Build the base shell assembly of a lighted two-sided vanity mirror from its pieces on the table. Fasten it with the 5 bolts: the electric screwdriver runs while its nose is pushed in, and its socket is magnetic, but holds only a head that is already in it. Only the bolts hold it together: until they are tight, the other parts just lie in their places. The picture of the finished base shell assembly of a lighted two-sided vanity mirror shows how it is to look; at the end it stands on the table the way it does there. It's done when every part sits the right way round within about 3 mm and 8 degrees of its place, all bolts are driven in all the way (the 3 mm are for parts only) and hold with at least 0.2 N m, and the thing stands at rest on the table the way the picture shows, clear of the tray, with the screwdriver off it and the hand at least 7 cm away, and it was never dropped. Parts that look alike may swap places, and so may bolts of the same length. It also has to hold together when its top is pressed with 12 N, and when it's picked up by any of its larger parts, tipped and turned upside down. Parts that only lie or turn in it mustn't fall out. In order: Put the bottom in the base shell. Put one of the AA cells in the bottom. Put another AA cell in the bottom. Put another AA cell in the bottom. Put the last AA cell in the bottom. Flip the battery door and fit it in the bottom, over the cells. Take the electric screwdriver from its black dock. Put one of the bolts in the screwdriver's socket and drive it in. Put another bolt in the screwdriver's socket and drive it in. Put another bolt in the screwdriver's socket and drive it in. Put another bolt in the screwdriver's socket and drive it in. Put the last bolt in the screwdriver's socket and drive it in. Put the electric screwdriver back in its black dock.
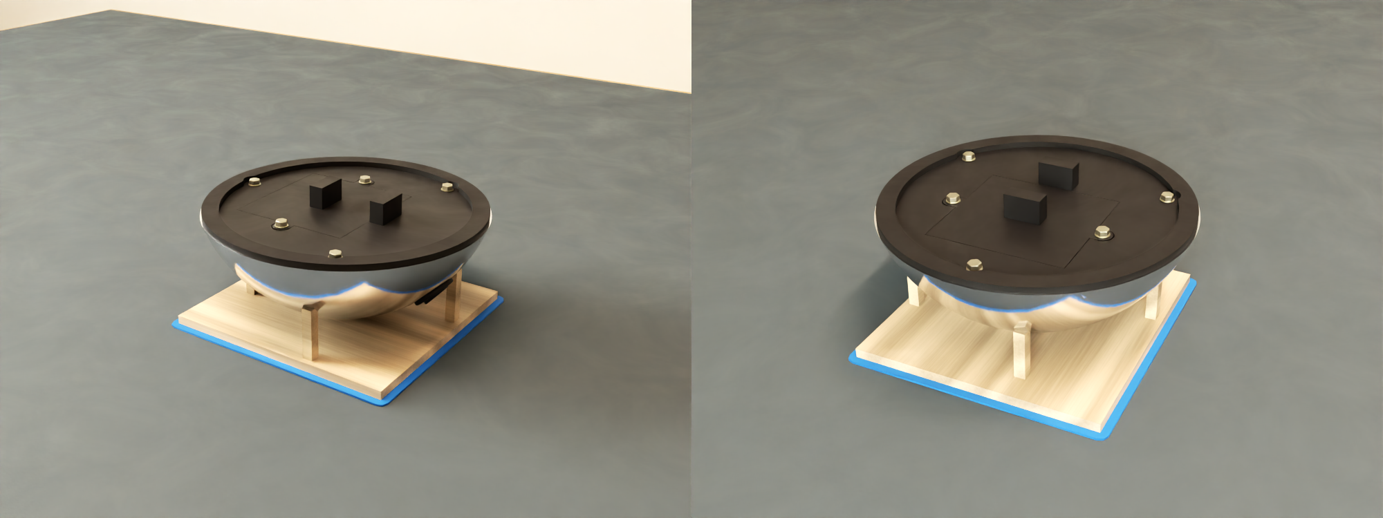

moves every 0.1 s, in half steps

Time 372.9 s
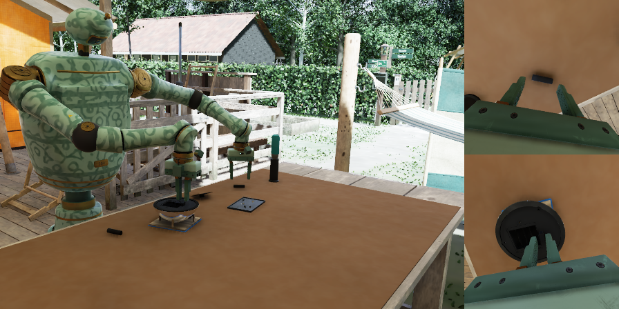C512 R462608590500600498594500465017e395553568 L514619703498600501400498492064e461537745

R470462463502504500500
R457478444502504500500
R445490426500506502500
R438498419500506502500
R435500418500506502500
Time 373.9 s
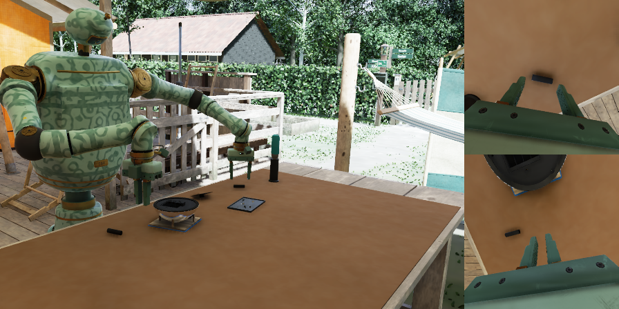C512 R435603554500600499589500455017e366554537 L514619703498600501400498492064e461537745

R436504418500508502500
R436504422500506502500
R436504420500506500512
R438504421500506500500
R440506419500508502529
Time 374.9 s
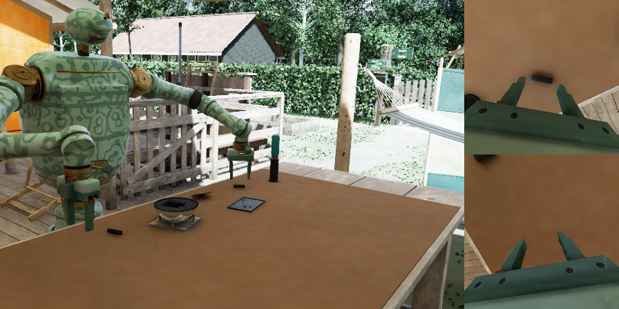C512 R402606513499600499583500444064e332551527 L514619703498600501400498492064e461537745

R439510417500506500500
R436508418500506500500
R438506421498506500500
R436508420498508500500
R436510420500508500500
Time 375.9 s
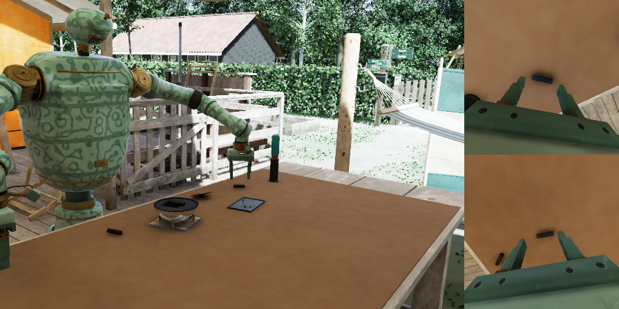C512 R370612472499600500576501435064e324547525 L514619703498600501400498492064e461537745

R482536475
R492538488
R499530496
R500518500
hold
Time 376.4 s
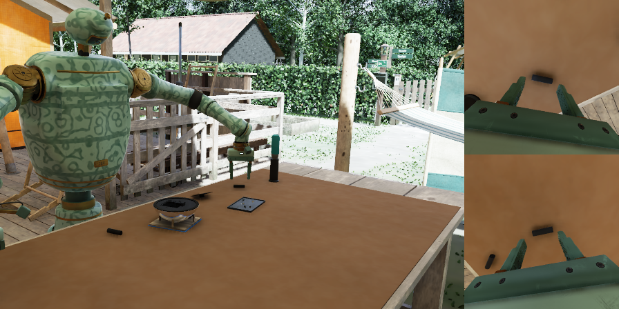C512 R368620468499600500576500434064e327550526 L514619703498600501400498492064e461537745

hold
hold
hold
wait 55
R500500500500502500503
R500504500
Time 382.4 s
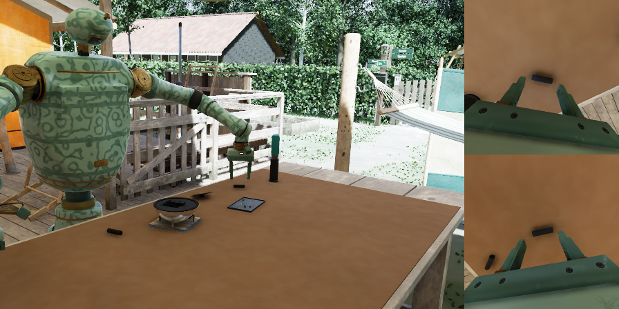C512 R368620468499600499575500434067e327550526 L514619703498600501400498492064e461537745

R502512500500500500493
R502520500
R502526500
R502526498
R502522500
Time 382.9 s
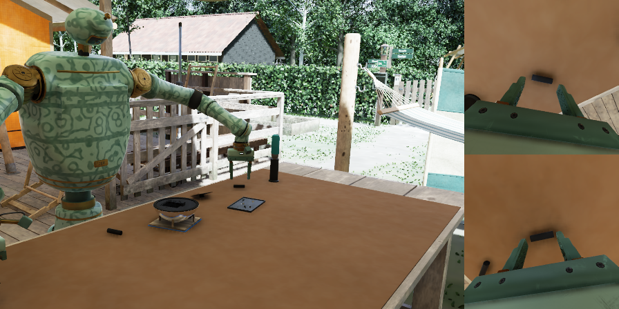C512 R369626468499600500575500434058e331552527 L514619703498600501400498492064e461537745

R502514500
R498508500500500500503
R500502500
R500500500500500500495
R500500500500500500469
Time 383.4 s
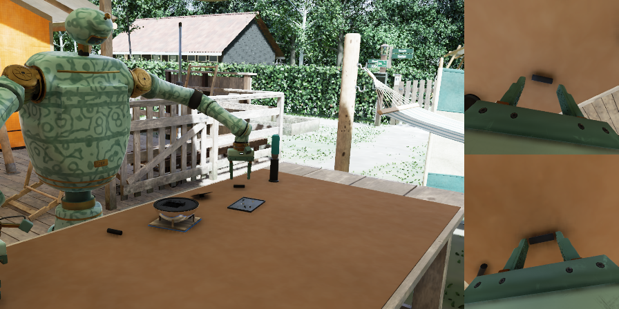C512 R369627468499600500575500434047e332553527 L514619703498600501400498492064e461537745

hold
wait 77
R500498502
R500490502
R500478502
R502460502
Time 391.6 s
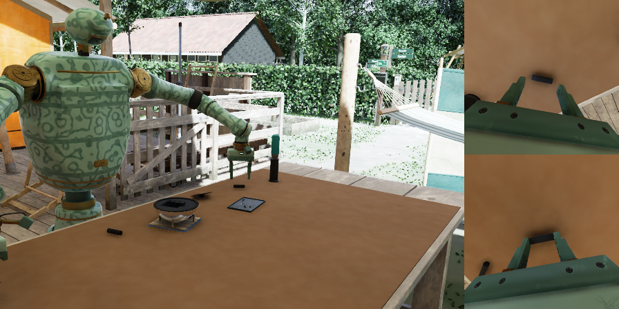C512 R369625469499600499575500434047e331552527 L514619703498600501400498492064e461537745

R503446505500502500500
R513448520500506500500
R522456538500512500500
R535470560500516500500
R544482574502520500500
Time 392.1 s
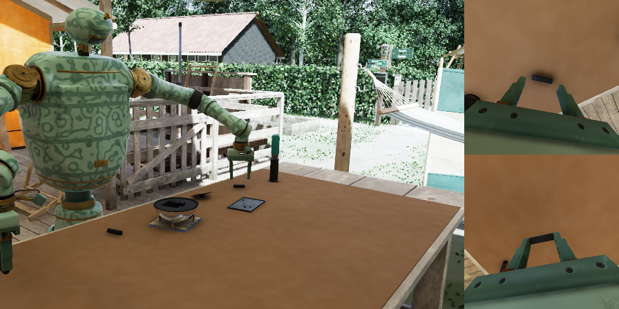C512 R374613478499600498569499428047e323549526 L514619703498600501400498492064e461537745

R551486583502522500500
R552486588502524500500
R550486587502522498500
R550486587502522498500
R551486585502524500500
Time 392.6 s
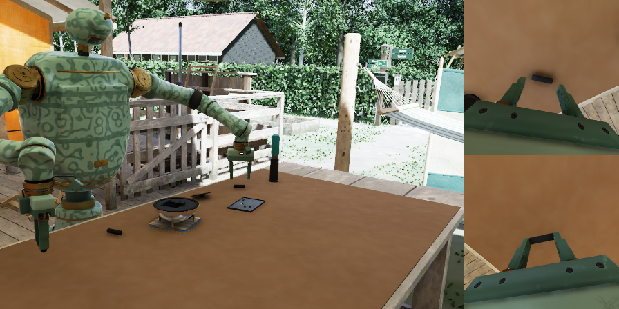C512 R388610500499600498553499415047e321550527 L514619703498600501400498492064e461537745

R555486584502524500500
R557488582502522500500
R557488584502522500500
R555490586502524500500
R553492586500524500500
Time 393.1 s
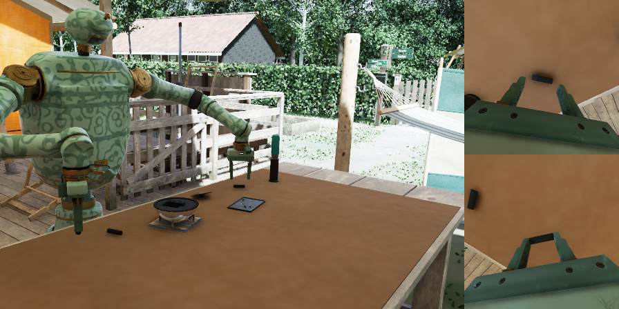C512 R403607522498600499533500406047e331552527 L514619703498600501400498492064e461537745

R553492586500522500500
R552492588502522498500
R551492585502524498500
R551494585500524500500
R551492585500522500500
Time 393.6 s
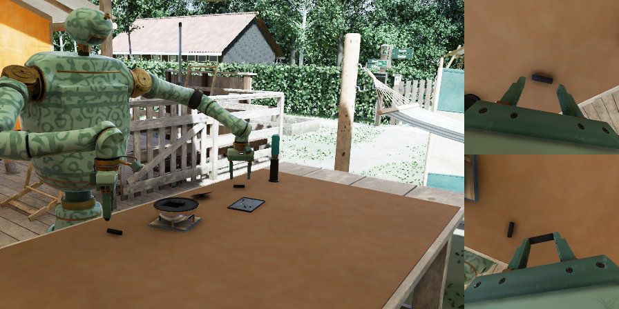C512 R417605544498600499513500401047e345554529 L514619703498600501400498492064e461537745

R551490583500522500500
R551490583502524500500
R549492585502524500500
R551494585500522498500e569504534
R553494584500522498500
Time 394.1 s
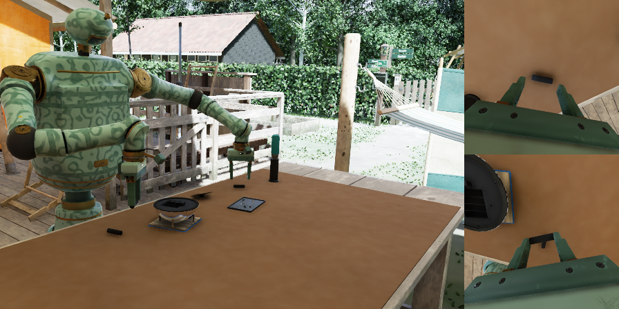C512 R430604567498600500492500400047e364553535 L514619703498600501400498492064e461537745

R553496586500522500500
R553496586500524500500
R552494588500524498500e566498556
R548494587500522498500
R542502578500520498500
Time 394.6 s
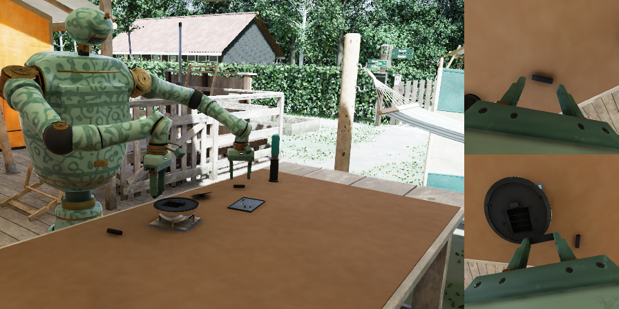C512 R444603589498600500472500404047e382552549 L514619703498600501400498492064e461537745

R536510563500516498500
R526520541502510498500
R514528523502506498500
R505528509
R500522502
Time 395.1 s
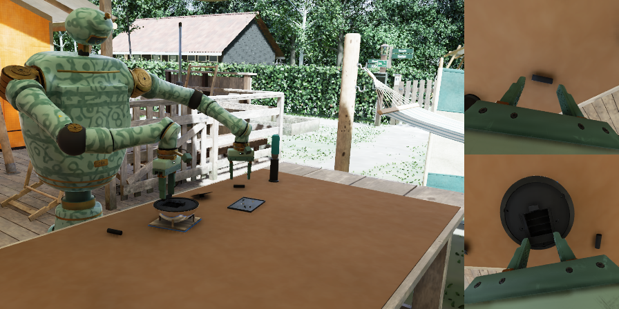C512 R449609597499600501465501406047e388554558 L514619703498600501400498492064e461537745

R498512498498500500500
hold
R500498500500500500500
hold
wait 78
R500500500504500499500
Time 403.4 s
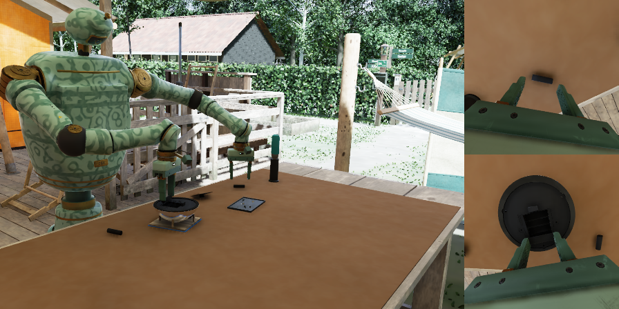C512 R449610597499600501465500406047e388555558 L514619703498600501400498492064e461537745

R500504500513500494500
R498506500519500493500
R498506502517500493500
R498506502511500496500
R498506500
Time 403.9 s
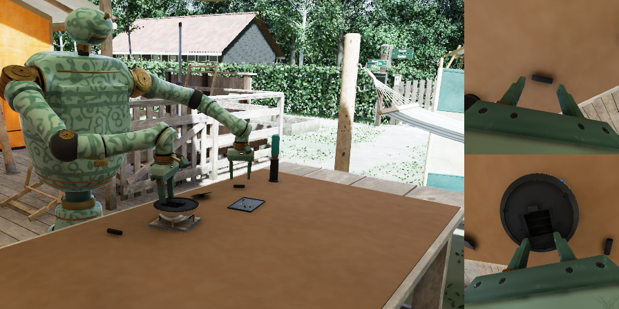C512 R449611597503599513465513407047e383559556 L514619703498600501400498492064e461537745

R498506500
R498504498498500502500
R498502498496500501500
R500502498491500503500
R500504498489500504500
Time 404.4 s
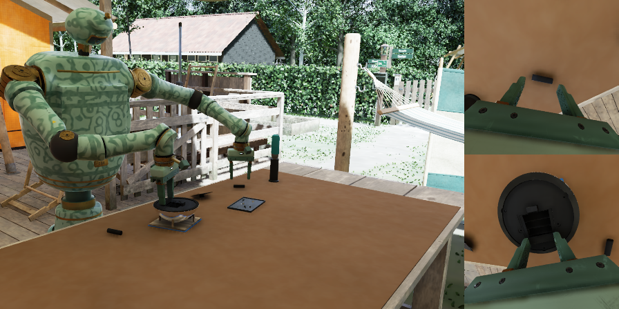C512 R449612597502599510465511407047e384559556 L514619703498600501400498492064e461537745

R500506498489500504500
R500506498491500503500
R498506498494500501500
R498504498496500501500
R498504498
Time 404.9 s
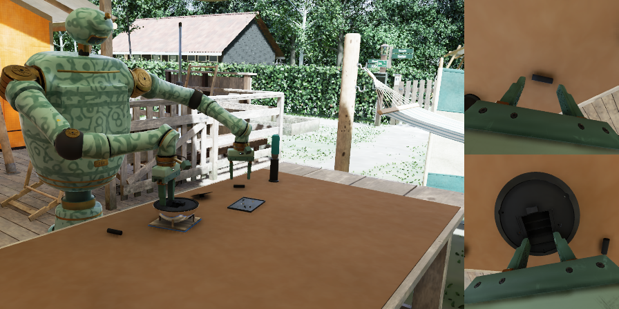C512 R449614597500600504465504406047e386558558 L514619703498600501400498492064e461537745

hold
R498500498498500500500
hold
hold
hold
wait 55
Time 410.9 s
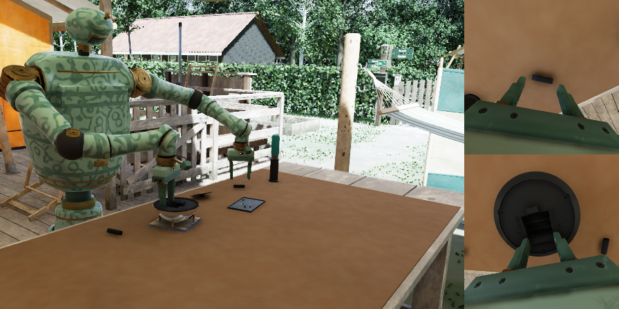C512 R449614597500600503465503406047e386558559 L514619703498600501400498492064e461537745

R498500498500500500515
R498500498500500500505
R500498500
R500490502
R500480502
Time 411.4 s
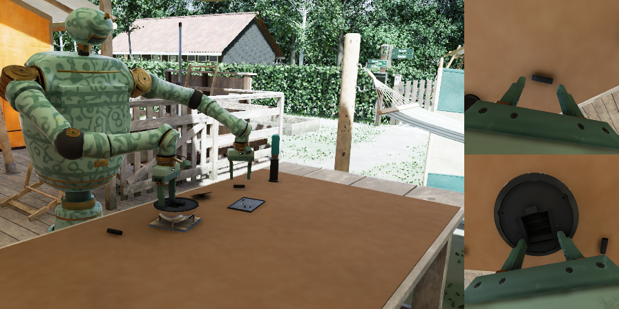C512 R449613597500600503465503406055e386558558 L514619703498600501400498492064e461537745

R494468497e502490490
R489460492500502500500
R473462477500508500500
R458470459500512502500
R443486442500516502500
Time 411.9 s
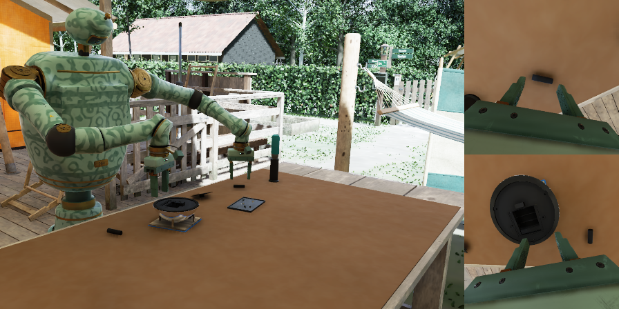C512 R443604591500600503459503409052e383554551 L514619703498600501400498492064e461537745

R434496432500518502500
R427498429500520502500e425502439
R424498431500520502500
R422498430500520502500
R422500430500520502500
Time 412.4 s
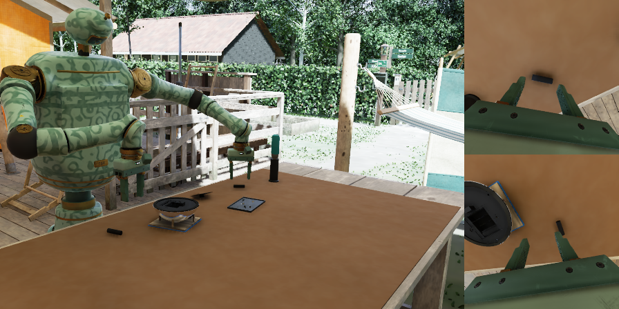C512 R424604573500600502444502417052e364553535 L514619703498600500400498492064e461537745

R427502429500520502500
R429504425500522502500
R432502424502522502500e412490471
R430500423500520502500
R432498424500520502500
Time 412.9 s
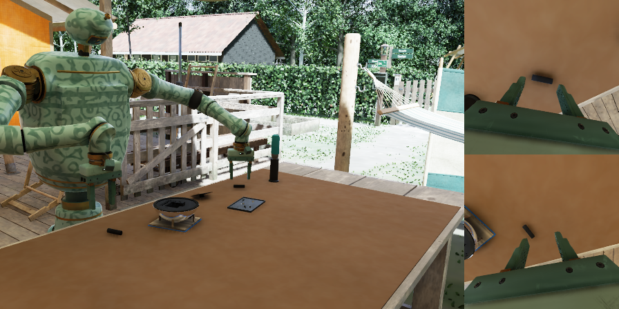C512 R406604553500600502430502429052e340550526 L514619703498600501400498492064e461537745

R434498422500520502500
R433500426500520502500
R433502428500520502506
R428504431500520502500
R426506433498520500512
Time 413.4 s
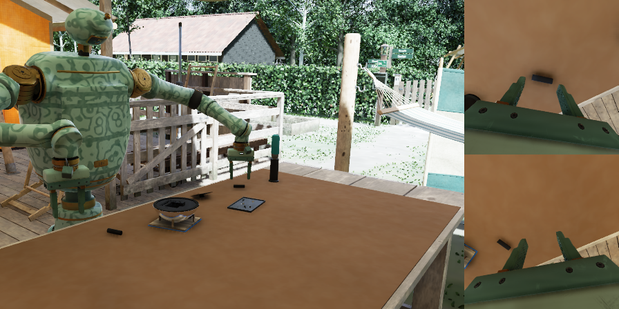C512 R389605535500600503418501443064e319542524 L514619703498600501400498492064e461537745

R421506436498520500500
R417506436498520500500
R416506442500518502500
R416506445500518502500
R416508445500518500500
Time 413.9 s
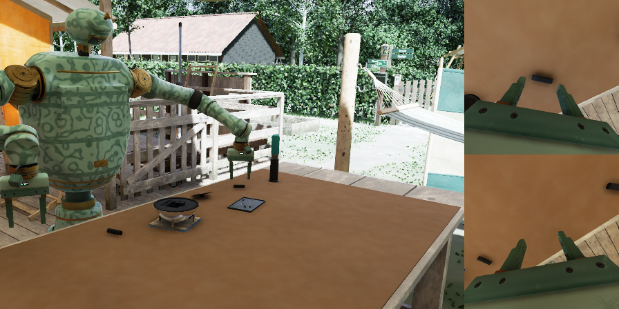C512 R368606519500600502409500458064e300532527 L514619703498600501400498492064e461537745

R416508442500520500500
R415508437500520502500
R417508436498520502500
R424510435498520500500
R426512433500520500500
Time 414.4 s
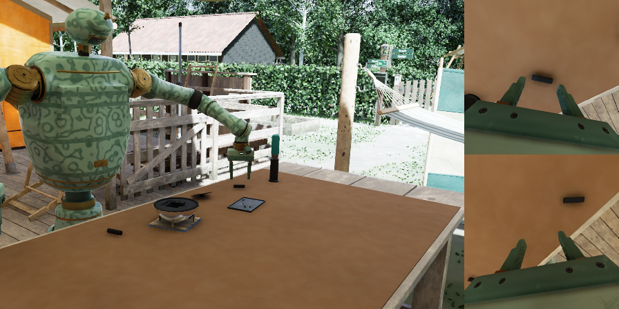C512 R347609502500600502403500475064e289522532 L514619703498600501400498492064e461537745

R428510433500520500500
R428510433498518500500
R435514441498516502500
R445520450498514502500
R461530467500510500500
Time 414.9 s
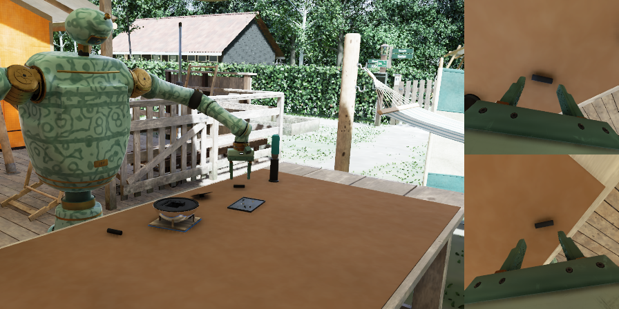C512 R330613487500600501401500490064e288520533 L514619703498600501400498492064e461537745

R478538484500506500500
R491534494
R498524498
R500512500
hold
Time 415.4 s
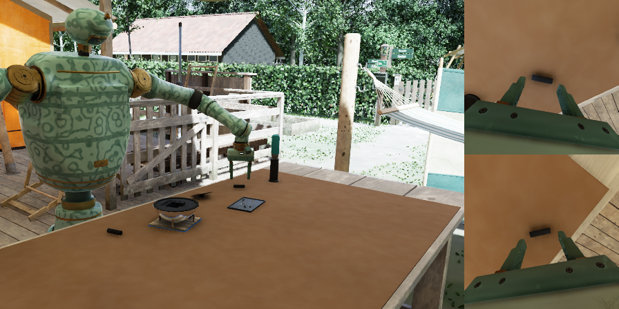C512 R328620486500600502400500492064e290524532 L514619703498600501400498492064e461537745

hold
hold
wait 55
R500500500500500500503
R500504500
R500510500500500500491
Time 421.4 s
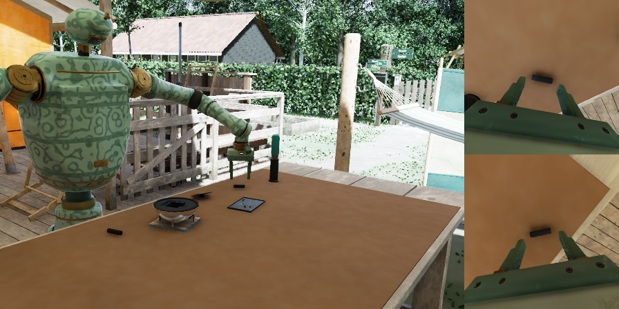C512 R328621486500600501400500492067e290525531 L514619703498600501400498492064e461537745

R502518500
R504524499500500500497
R502524498
R502522500
R500516500
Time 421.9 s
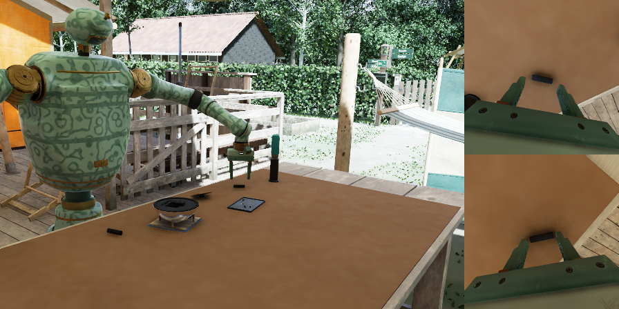C512 R329626486500600502400500492056e292528531 L514619703498600501400498492064e461537745

R498512500
hold
R500502502
R500498502498500500474
R500498500
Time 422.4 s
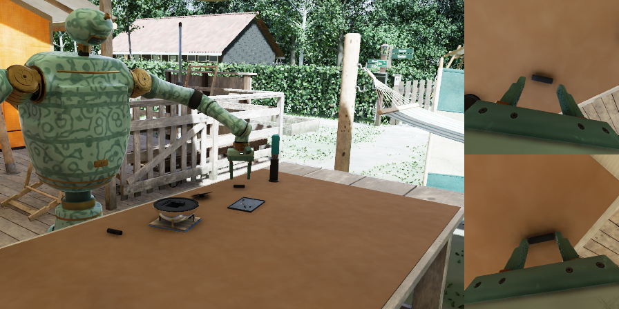C512 R329627486500600501400500492048e292529531 L514619703498600501400498492064e461537745

R500498500500500500500
R500500500
hold
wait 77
R500492500
R500480500
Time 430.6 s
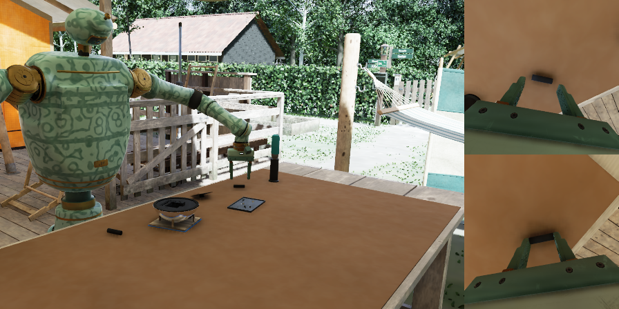C512 R329627486500600501400500492047e292529531 L514619703498600501400498492064e461537745

R502462502
R503448505
R516446515500496500500
R532452528502490500500
R553466545502486500500
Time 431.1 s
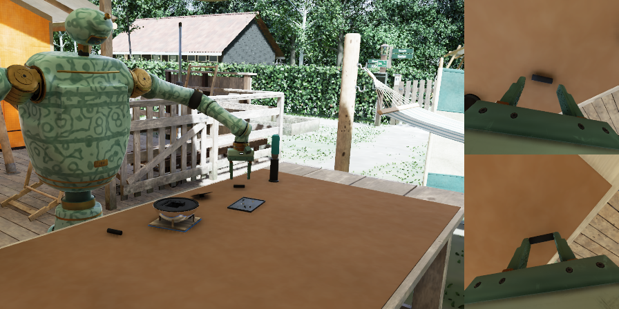C512 R334614490500600501401500487047e289522532 L514619703498600501400498492064e461537745

R569478560502484500500
R576486567500482500500
R578488568500480498500
R578490568500480498500
R576490565500480500500
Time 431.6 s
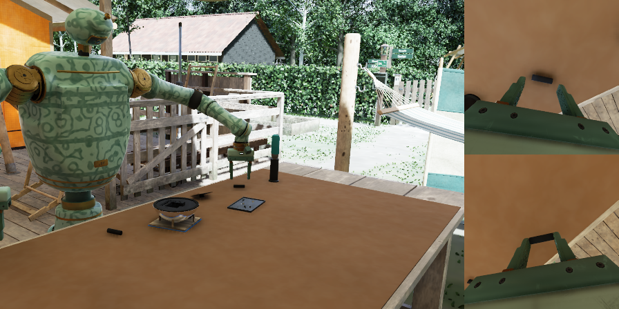C512 R354611507500600501404500471047e291525531 L514619703498600501400498492064e461537745

R576490567502480500500
R578488566502480500500
R581486562500480500500e549536484
R583486560500480500500
R583488562500480498500
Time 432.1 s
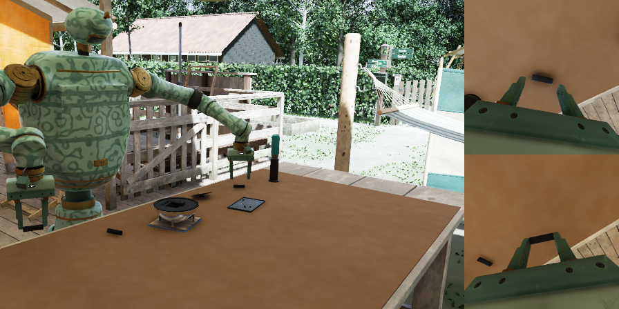C512 R375608523499600501411500454047e302535527 L514619703498600501400498492064e461537745

R581494564502480500500
R581492564500480500500
R579492564500480500500
R576490567500480498500
R575490571500482498500
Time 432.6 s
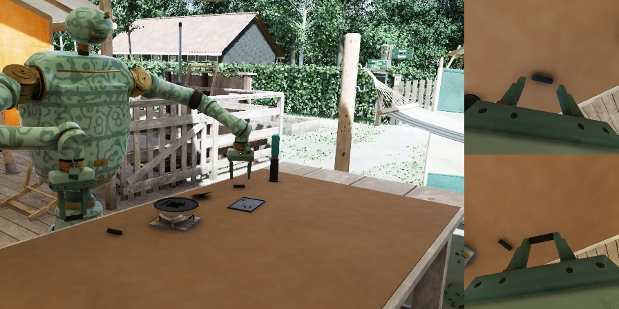C512 R395606540499600501421500439047e322545525 L514619703498600501400498492064e461537745

R575490573500480498500
R573492573500480500500
R573494571502480500500
R574494569500480500500
R576494567500480498500
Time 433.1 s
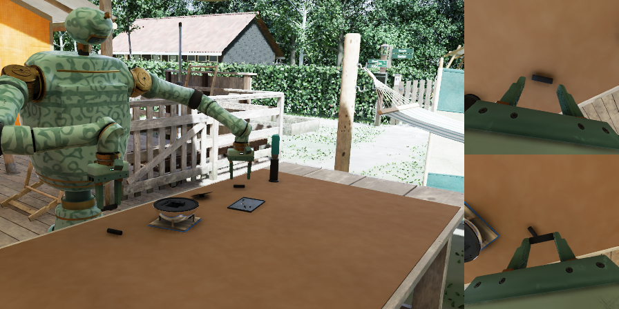C512 R415604559499600501434500425047e346550528 L514619703498600501400498492064e461537745

R578494568500480498500
R580494570500480498500
R578496570500480500500e590510545
R576496567500480498500
R574498567500480498500
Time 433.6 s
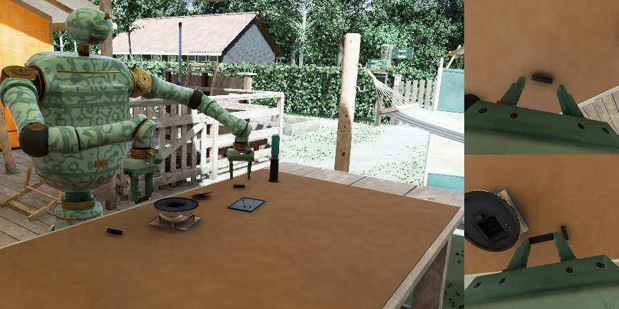C512 R435603576499600501448500414047e370552539 L514619703498600501400498492064e461537745

R574496565500480498500
R576498567500480498500
R573502563500482498500e565504574
R567506558500484498500
R550516541500488498500
